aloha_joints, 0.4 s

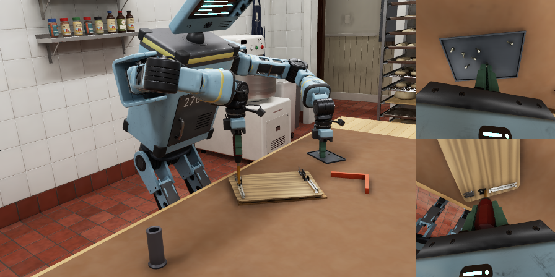R joints 126 33 -111 125 90 -72 46, 374 -117 913, 0 1 -100, 69 -72 -1, 30. L joints 97 58 -98 98 77 -69 -94, 475 343 775, 0 0 -100, 67 -74 0, 2. Torso joints 430. Base. Camera 1174 -1157 1352, -64 71 -29, 75 65 -6
[1.691, 1.009, -1.717, 1.713, 1.346, -1.203, -1.646, 0.02, 2.191, 0.583, -1.931, 2.188, 1.564, -1.264, 0.809, 0.28, 0.430, 0.000, 0.000, 0.000]

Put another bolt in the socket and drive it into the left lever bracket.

[1.688, 1.007, -1.718, 1.709, 1.345, -1.198, -1.648, 0.00, 2.187, 0.581, -1.930, 2.180, 1.565, -1.263, 0.804, 0.00, 0.430, 0.000, 0.000, 0.000]
